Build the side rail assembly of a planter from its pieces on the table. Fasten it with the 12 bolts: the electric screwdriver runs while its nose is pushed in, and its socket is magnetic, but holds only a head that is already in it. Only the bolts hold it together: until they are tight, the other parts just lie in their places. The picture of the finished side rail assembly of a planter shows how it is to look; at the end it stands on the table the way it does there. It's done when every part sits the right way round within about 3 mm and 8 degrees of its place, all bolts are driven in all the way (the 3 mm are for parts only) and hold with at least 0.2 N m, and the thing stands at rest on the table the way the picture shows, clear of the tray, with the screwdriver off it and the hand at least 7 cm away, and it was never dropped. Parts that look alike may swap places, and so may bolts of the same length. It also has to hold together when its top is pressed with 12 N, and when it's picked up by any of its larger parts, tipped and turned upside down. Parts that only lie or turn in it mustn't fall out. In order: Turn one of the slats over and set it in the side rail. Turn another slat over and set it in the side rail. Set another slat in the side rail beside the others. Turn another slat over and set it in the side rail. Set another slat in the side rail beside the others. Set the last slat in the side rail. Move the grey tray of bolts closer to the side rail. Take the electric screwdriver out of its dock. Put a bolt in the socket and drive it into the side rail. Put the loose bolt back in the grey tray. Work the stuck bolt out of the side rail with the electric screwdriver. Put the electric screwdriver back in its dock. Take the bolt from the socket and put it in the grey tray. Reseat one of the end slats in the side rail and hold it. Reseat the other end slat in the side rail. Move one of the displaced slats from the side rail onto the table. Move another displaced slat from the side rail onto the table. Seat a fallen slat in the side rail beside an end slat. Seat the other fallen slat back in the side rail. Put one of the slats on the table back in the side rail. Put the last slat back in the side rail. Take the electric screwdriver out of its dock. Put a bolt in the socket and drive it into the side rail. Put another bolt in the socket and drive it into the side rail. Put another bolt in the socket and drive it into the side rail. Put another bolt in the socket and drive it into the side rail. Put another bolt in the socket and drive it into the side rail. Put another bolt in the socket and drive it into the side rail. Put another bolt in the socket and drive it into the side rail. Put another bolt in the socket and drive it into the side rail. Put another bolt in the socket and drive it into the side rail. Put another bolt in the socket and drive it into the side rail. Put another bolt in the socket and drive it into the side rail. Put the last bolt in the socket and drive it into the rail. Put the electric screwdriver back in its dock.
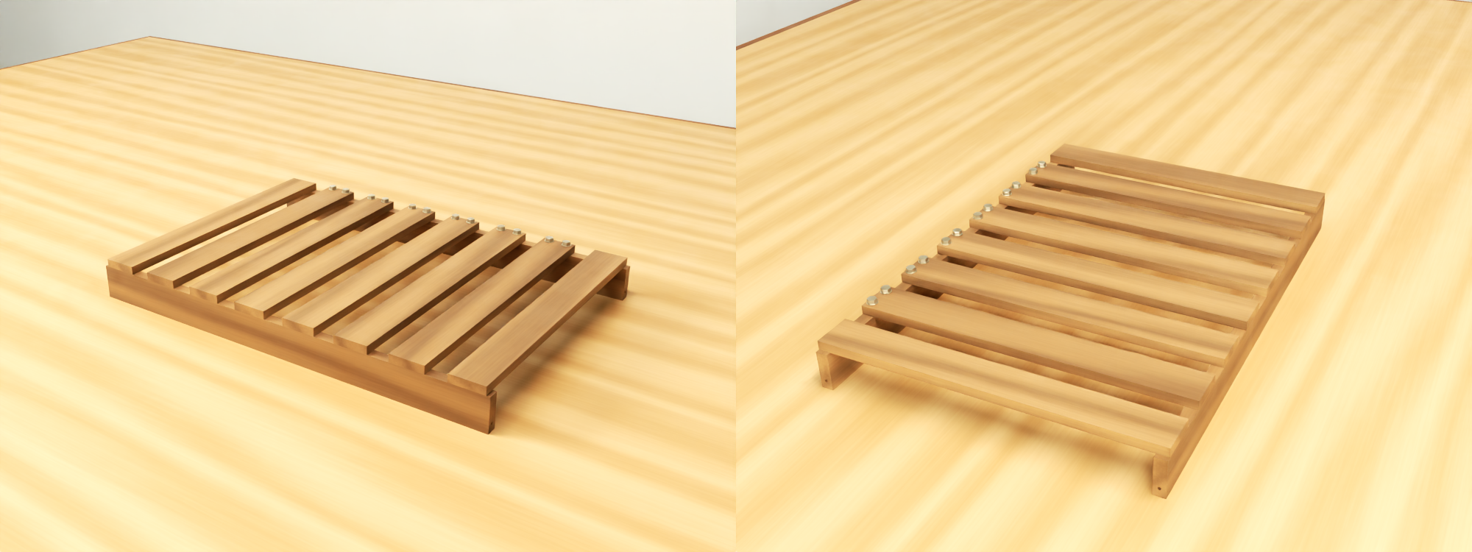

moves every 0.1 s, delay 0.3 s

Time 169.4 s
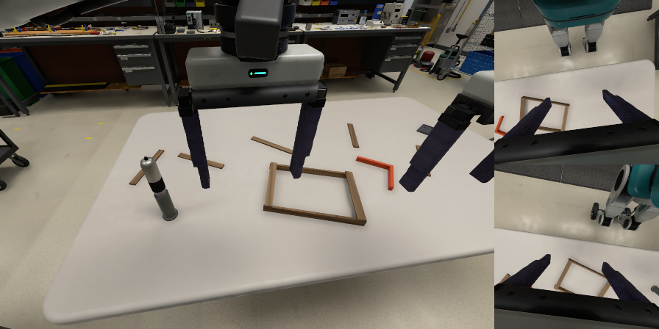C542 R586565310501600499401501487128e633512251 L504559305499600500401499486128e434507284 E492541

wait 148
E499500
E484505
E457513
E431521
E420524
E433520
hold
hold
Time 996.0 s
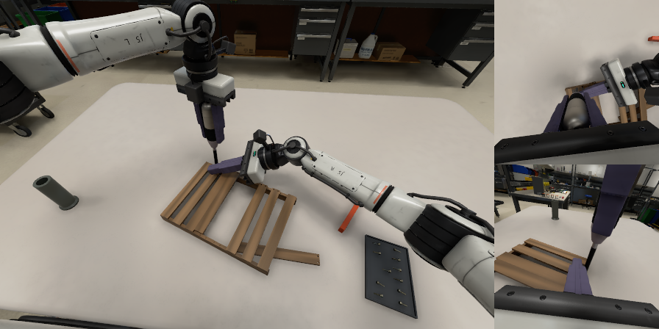C548 R471618347411543515517501599000e577577279 L476591353501600501586499450036e418527304 E506548

hold
L500496500
R502510498 L500497500
hold
R502509498 L500498500
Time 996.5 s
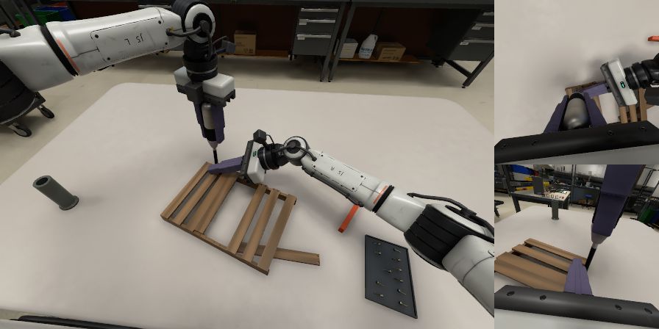C548 R471618347411543515517501599000e577577279 L476591353501600500586499450036e418527304 E506548

R502508498 L500499500
R502507498 L500500501
hold
hold
hold
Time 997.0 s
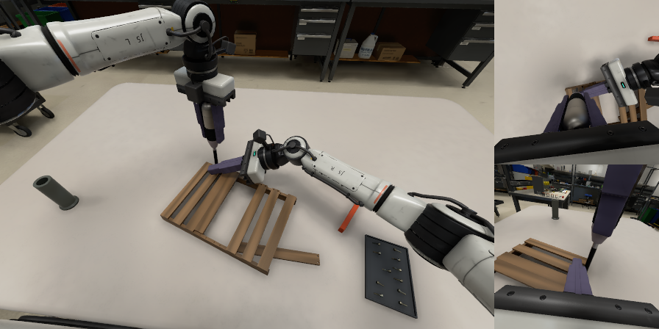C548 R471618347411544515517501599000e577577279 L476591353501600500586499450036e418527304 E506548

hold
hold
hold
hold
hold
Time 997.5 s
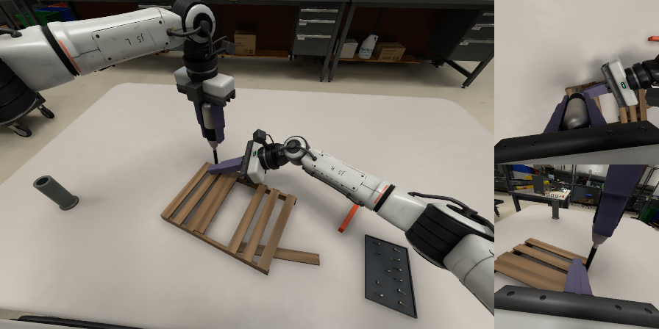C548 R471618347412544515517501599000e577577279 L476591353501600500586499450036e418527304 E506548

hold
hold
hold
hold
hold
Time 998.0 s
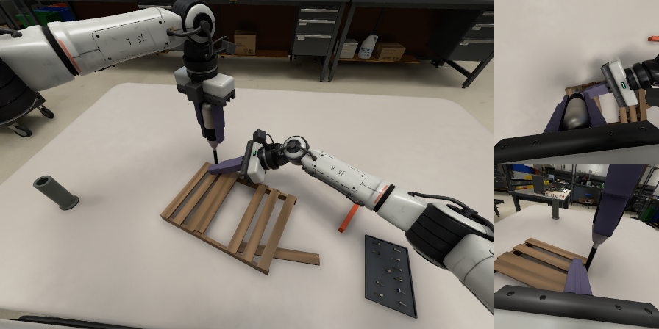C548 R471618347412544515517501599000e577577279 L476591353501600500586499450036e418527304 E506548

hold
hold
hold
hold
hold
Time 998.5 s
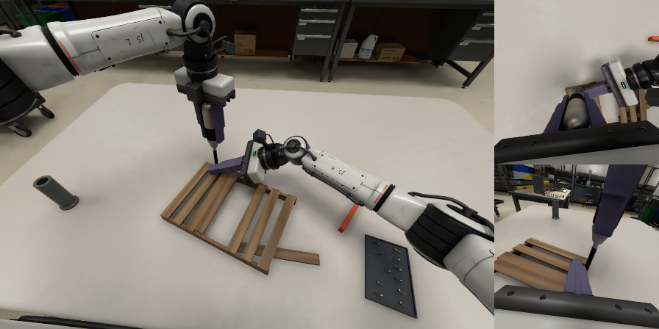C548 R471618347412544515517501599000e577577279 L476591353501600500586499450036e418527304 E506548

hold
hold
hold
hold
hold
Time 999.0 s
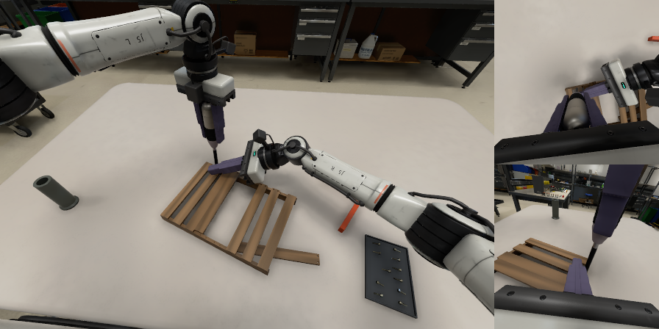C548 R471618347412544515517501599000e577577279 L476591353501600500586499450036e418527304 E506548

hold
hold
hold
hold
hold
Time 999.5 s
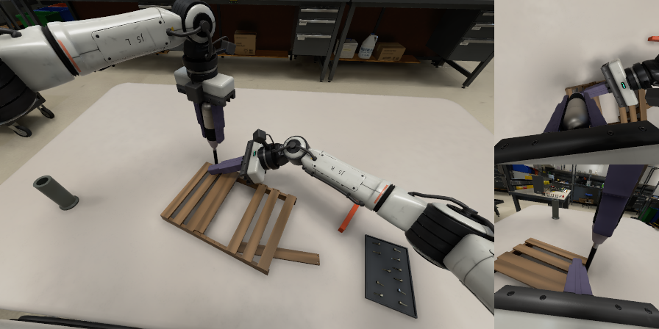C548 R471618347412544515517501599000e577577279 L476591353501600500587499450036e418527304 E506548

hold
hold
hold
hold
hold
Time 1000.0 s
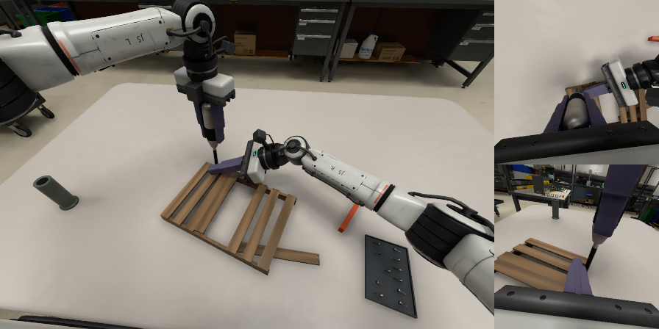C548 R471618347412544515517501599000e577577279 L476591353501600500586499450036e418527304 E506548

hold
hold
hold
hold
hold
